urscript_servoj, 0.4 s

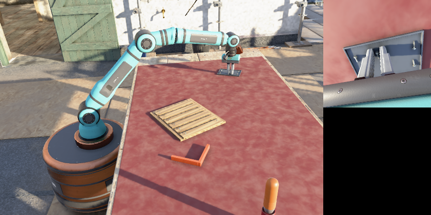R joints -11 40 61 0 78 -56, 1010 178 18, 1 0 -100, -92 39 -1, 13. Base. Camera 611 -1668 832, -4 87 -49, 100 0 -8
servoj([-0.1834, 0.6920, 1.0705, 0.0087, 1.3699, -0.9804])
rq_move(225)
set_base([0.000, 0.000, 0.0000])

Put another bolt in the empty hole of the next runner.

servoj([-0.1618, 0.6513, 1.1041, 0.1643, 1.2750, -1.0396])
set_base([0.000, 0.000, 0.0002])
